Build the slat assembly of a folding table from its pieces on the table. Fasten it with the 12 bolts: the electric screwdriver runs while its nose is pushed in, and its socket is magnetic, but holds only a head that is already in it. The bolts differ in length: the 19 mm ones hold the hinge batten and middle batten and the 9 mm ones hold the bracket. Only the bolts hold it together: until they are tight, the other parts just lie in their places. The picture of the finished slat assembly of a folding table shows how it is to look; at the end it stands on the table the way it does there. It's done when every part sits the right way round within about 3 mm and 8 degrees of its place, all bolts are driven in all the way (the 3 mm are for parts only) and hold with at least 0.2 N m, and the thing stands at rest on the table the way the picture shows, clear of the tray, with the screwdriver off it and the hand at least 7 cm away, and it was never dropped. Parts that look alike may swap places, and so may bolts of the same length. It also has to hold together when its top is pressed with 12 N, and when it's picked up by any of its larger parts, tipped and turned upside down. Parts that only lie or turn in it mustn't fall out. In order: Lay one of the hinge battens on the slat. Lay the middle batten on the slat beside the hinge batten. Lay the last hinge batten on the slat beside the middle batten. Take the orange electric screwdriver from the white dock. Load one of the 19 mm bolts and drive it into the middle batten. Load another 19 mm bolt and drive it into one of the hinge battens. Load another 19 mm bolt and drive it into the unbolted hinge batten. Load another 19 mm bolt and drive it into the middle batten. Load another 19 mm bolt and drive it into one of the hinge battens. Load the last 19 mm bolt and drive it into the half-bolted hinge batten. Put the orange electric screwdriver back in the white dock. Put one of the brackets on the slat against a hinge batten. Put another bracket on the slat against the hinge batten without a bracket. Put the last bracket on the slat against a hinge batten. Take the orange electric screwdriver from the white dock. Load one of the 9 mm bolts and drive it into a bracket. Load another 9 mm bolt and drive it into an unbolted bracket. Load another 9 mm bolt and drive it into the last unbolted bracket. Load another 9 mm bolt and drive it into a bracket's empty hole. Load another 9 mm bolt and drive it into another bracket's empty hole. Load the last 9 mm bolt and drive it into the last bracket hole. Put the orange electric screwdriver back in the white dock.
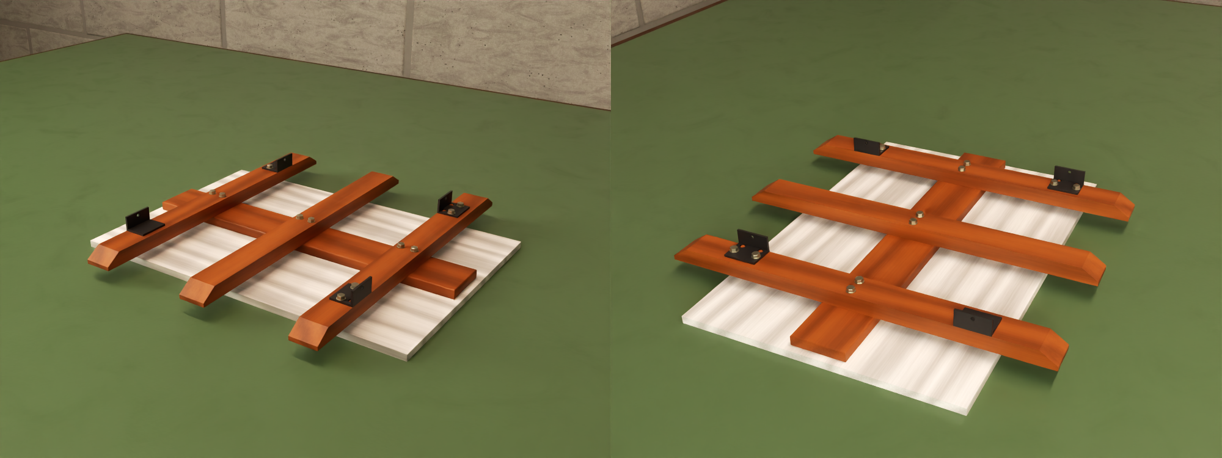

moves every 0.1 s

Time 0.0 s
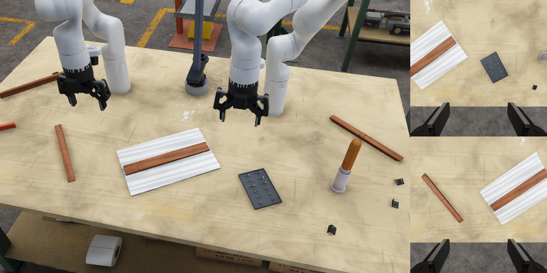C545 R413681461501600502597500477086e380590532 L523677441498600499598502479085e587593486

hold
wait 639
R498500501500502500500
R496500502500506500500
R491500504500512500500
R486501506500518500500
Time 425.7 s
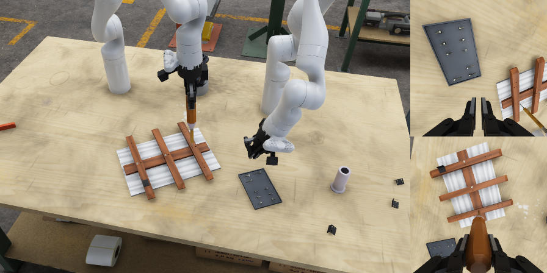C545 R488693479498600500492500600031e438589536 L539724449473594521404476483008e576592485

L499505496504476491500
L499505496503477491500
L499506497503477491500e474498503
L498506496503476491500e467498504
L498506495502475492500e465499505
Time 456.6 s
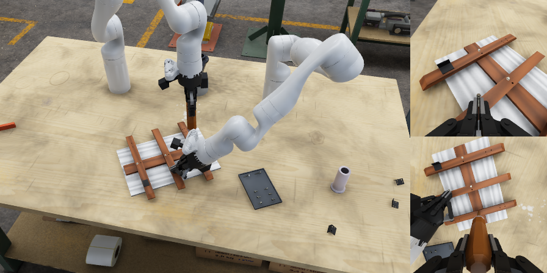C545 R488701479498600499492501600031e439590534 L473740450437575520525494597002e583632447

hold
hold
hold
hold
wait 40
R499503501
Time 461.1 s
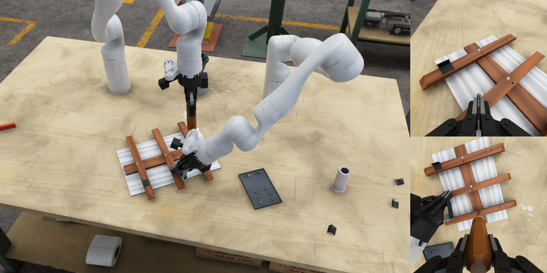C545 R488701479498600499492501600031e439590534 L473740450437575520525494597002e583632447

R499501501
R500495500
R500490500500500499500
R501482500499499496500
R502474500499497491500
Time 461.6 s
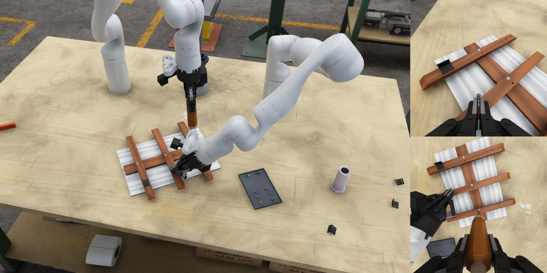C545 R488695479503600498491502600031e437589536 L473740450437575520525494597002e583632447

R502476500498495485500 L501500500
R501479500497494480500 L501498499
R503481500495494479500e459487516 L502492497
R504483501495495480500e460490512 L502486495
R505486502495495481500 L505483492
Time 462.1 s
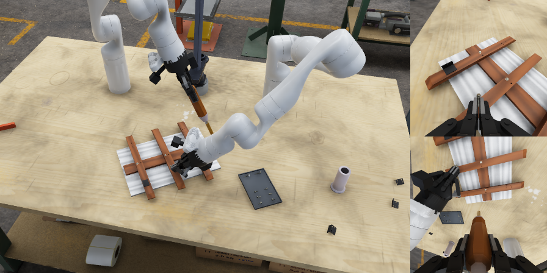C545 R490686480537593493483514598031e418582543 L474736449437575520524494597002e583630449

R504487500495495482500e469496505 L510483489
R504489500496496483500e470499500 L513482485501500501500
R506492499496496484500 L518481482
R509496499496496486500e478503491 L527479477
R510502499497498489500 L535479478501500501500
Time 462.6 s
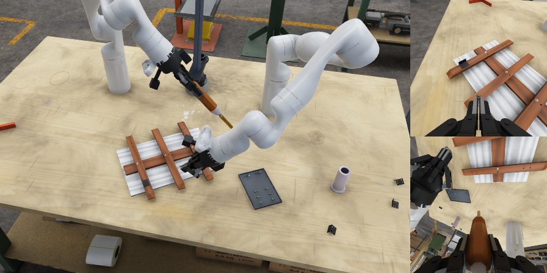C545 R493682480560579491481526595031e404582543 L483727441437575520524494597002e592625453

R510506499498499494500 L541482483502500501500
R508507499 L544485490
R506504499500500499500 L546487496501500501500
R503502499500500499500 L546490504501500501500
L547493510
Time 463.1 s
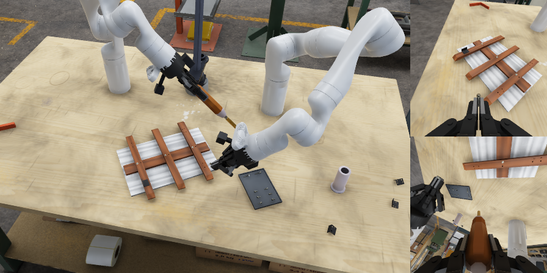C545 R497685479565576490482528594031e402583539 L509718437435573521524493597002e610623463

L545496517502500501500
L544499523
L539501530
L534501534501500500500
L526503539
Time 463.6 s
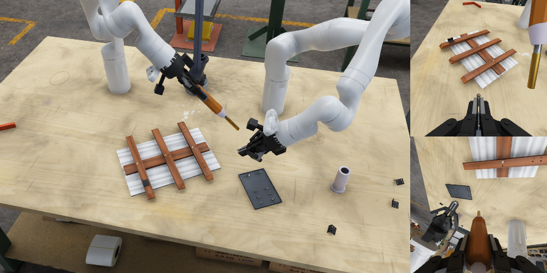C545 R497685479565576490482528594031e402583539 L531718451435572522523491597002e627619478

R500499500500500499500 L519505542501500501500
L510505543
L503504540501500501500
L498503533
L498502522
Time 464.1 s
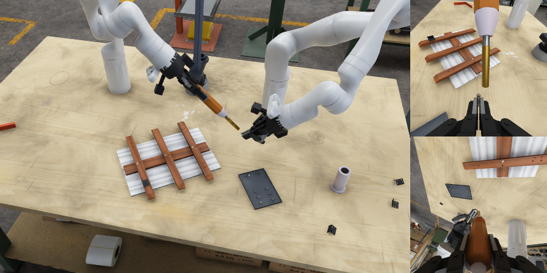C545 R497685479565575490482528594031e402583538 L534720472434571523523490597002e634616490

L499501512
hold
L500499501
hold
hold
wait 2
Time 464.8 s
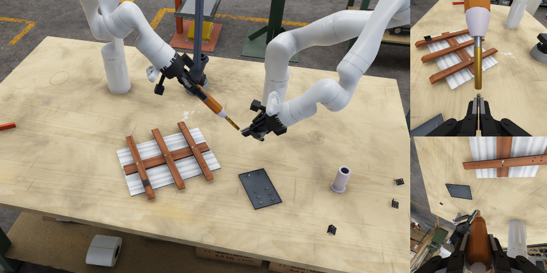C545 R497685479565575490482528594031e402583538 L534720473434571523523490597002e635615491

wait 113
R501499500
R502500500
R503501500
R503501499
R503501499
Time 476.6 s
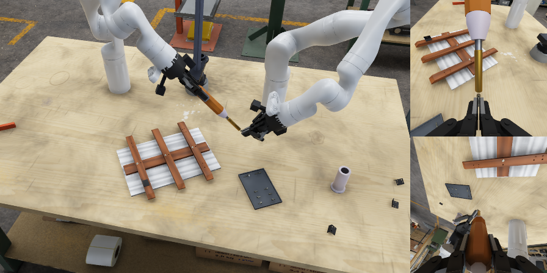C545 R498686479565575490482528594031e403584538 L534720473434571523523490597002e635616491

R503501499
R503502500
R503503500 L500500500500500500507
R503503500
R504504500
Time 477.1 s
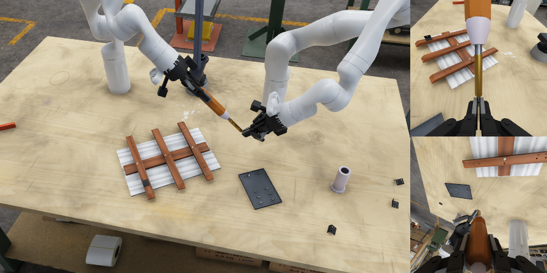C545 R499687479565575490482528594031e403584536 L534720473434571523523490597003e635616491

R505504501
R504503501
R504503501
hold
hold
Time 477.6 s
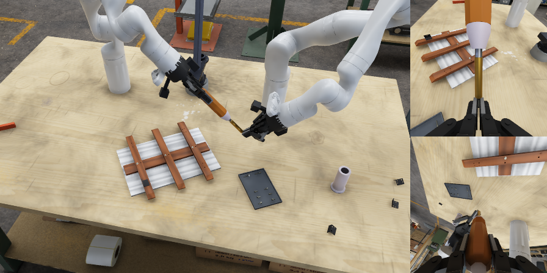C545 R500688479565575490482528594031e404585535 L534721473434572523523490597002e634615491

R501500501
hold
R500499501
R500499501
R500499500
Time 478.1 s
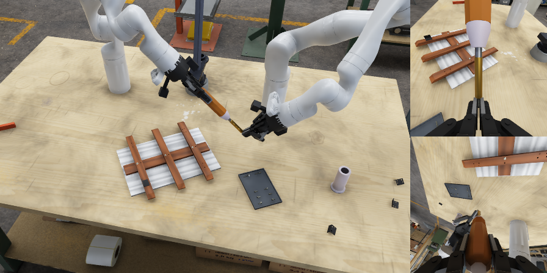C545 R500688479565575490482528594031e404584536 L534720473434571523523490597002e635615491

hold
hold
hold
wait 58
R500499501 L498500500501500500514
L498500500501500500503
